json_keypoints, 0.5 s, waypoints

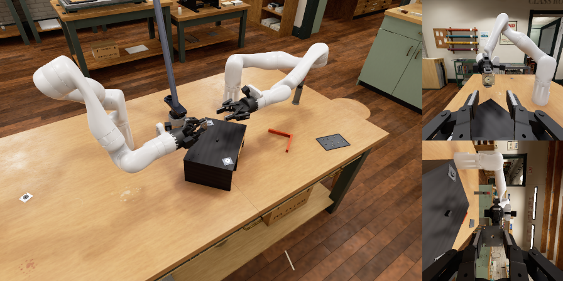R 416 -97 283, -17 98 -5, -1 5 100, 36. L 400 28 287, 0 -100 0, -100 0 1, 48. Camera 1112 -518 932, -62 42 -66, 54 84 2
{"right": {"points": [436.2, -215.1, 289.1, 416.3, -98.5, 254.6, 415.7, -95.5, 311.0]}, "left": {"points": [399.3, 148.4, 287.7, 365.4, 28.3, 287.4, 433.9, 28.5, 287.0]}}

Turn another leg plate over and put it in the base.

{"right": {"points": [424.2, -156.8, 285.7, 405.0, -38.4, 274.7, 405.0, -38.2, 294.7]}}
